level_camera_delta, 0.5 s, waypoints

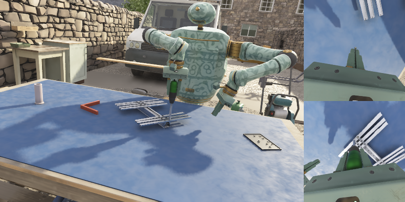R 125 280 1016, 0 100 0, -100 0 4, 34. L 358 383 1065, -35 93 10, -2 -12 99, 2. Base. Camera 457, 3 31 95, 100 -9 0

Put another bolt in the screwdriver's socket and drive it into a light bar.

R500503500499500500490 L390500570501513532498 B500501500
